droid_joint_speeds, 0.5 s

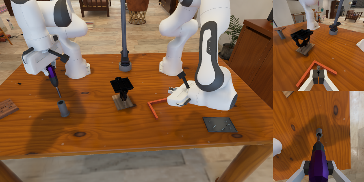R joints 11 -20 -8 147 -3 53 -69, 474 -335 288, -1 0 -100, 97 -26 -1, 32. L joints -2 32 0 111 41 100 23, 496 232 159, -67 -67 -31, -70 71 -2, 2. Camera 1118 3 669, -78 6 -63, 7 100 1

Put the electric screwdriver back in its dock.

[-0.01, 0.04, -0.03, 0.04, -0.01, -0.09, -0.03, 0.70, 0.00, 0.06, 0.15, 0.11, 0.27, 0.23, 0.06, 1.00]
